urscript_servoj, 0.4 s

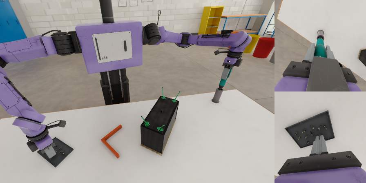R joints 97 80 49 114 -88 -69 115, 393 -390 795, 3 -4 -100, 84 54 0, 2. L joints 134 110 56 93 -62 -122 47, 343 634 959, 0 0 -100, 33 -94 0, 37. Torso joints 777. Base. Camera 824 -102 1334, -79 25 -56, 33 94 -4
servoj([1.6944, 1.4035, 0.8573, 1.9836, -1.5437, -1.2069, 2.0060]) # right
rq_move(250) # right
servoj([2.3377, 1.9259, 0.9690, 1.6255, -1.0786, -2.1211, 0.8258]) # left
rq_move(156) # left
set_torso([0.777])
set_base([0.000, 0.000, 0.0000])

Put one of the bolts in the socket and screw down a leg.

servoj([1.7306, 1.3016, 0.9697, 1.9218, -0.9722, -1.3248, 1.8750]) # right
rq_move(255) # right
servoj([2.2748, 1.8516, 1.1909, 1.6134, -0.8372, -2.3990, 1.0156]) # left
rq_move(254) # left
set_torso([0.776])
set_base([0.000, 0.000, -0.0003])
